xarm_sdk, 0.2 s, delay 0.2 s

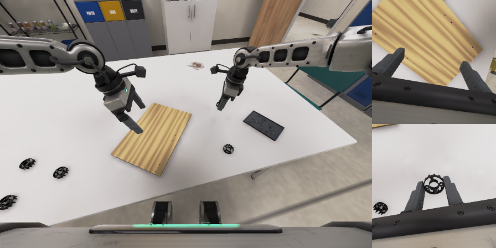R 532 -160 58, 0 17 -98, 96 -27 -4, 37. L 401 159 123, -1 -28 -96, -99 -14 5, 110. Base. Head 0 52. Camera 115 0 448, 62 0 -79, 0 -100 0
right.set_servo_cartesian([531.7, -159.7, 58.0, -177.5, -9.7, 73.8])
right.set_gripper_position(288)
left.set_servo_cartesian([401.0, 159.4, 122.9, 177.1, -16.1, -80.9])
left.set_gripper_position(850)
base.move(0.0, 0.0, 0.0)
head.move(-0.1, 52.0)

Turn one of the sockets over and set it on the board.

right.set_servo_cartesian([490.9, -106.6, 107.1, -157.0, -33.1, 52.2])
right.set_gripper_position(209)
left.set_servo_cartesian([403.6, 136.3, 135.8, 152.5, -24.1, -39.1])
head.move(0.0, 51.9)
